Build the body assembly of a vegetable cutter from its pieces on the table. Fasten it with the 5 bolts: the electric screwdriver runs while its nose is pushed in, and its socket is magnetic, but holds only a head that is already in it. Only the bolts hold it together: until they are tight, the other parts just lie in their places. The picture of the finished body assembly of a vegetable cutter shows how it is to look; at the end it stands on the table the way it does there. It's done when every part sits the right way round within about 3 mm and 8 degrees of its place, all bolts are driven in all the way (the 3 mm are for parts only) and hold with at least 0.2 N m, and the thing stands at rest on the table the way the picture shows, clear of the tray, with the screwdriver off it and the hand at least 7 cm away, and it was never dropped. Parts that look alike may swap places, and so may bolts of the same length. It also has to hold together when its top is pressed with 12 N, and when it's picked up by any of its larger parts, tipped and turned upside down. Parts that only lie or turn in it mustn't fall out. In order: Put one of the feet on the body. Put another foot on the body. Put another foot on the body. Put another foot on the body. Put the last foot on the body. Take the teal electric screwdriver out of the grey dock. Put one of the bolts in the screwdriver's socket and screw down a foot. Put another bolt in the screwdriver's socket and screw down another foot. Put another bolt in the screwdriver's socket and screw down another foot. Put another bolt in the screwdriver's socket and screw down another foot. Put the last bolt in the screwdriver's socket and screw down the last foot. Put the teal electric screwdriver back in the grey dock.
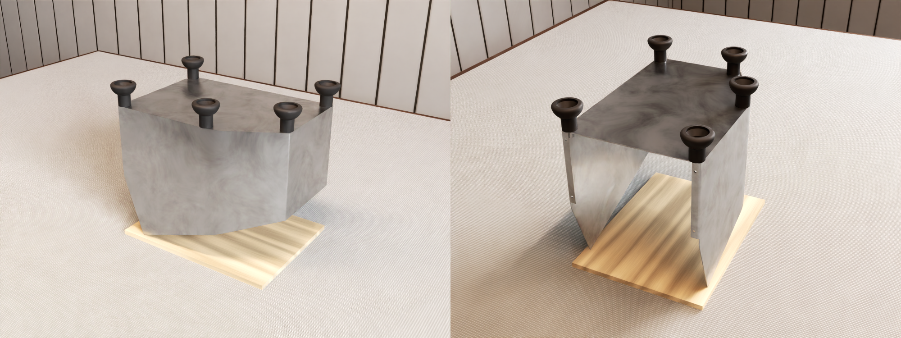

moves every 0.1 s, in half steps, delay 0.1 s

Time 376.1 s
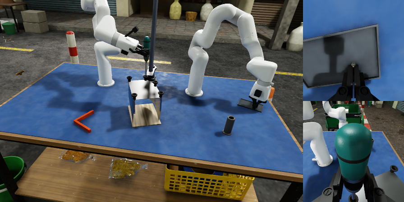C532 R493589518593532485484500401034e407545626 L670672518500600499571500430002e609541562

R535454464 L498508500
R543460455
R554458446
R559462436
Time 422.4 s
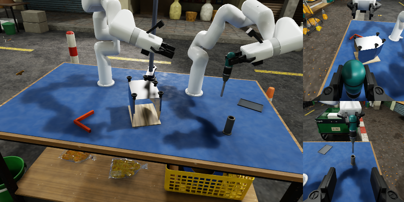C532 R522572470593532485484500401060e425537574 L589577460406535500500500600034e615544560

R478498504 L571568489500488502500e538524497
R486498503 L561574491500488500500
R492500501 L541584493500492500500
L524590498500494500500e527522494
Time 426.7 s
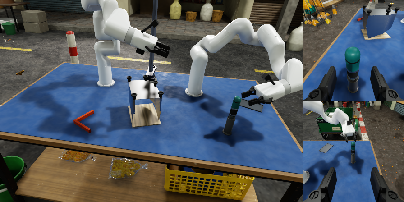C532 R517572471593532485484500401060e423537577 L620623459406533490489500599060e638563556

L512492501
L502498500
hold
hold
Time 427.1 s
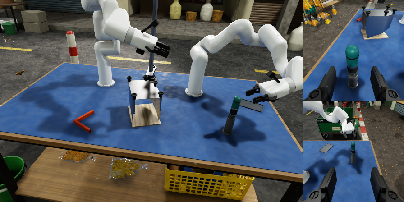C532 R517572471593532485484500401060e423537577 L623621460406533490489500599060e639564556

hold
hold
hold
hold
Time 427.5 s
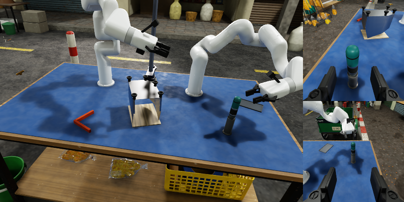C532 R517572471593532485484500401060e423537577 L623621460406533490490500599060e639565555

hold
hold
hold
hold
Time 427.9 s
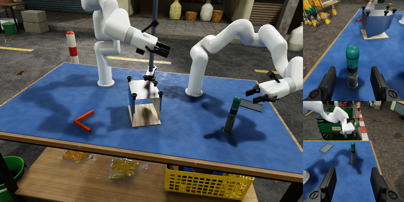C532 R517572471593532485484500401060e423537577 L623621459406533490489500599060e639565555

done
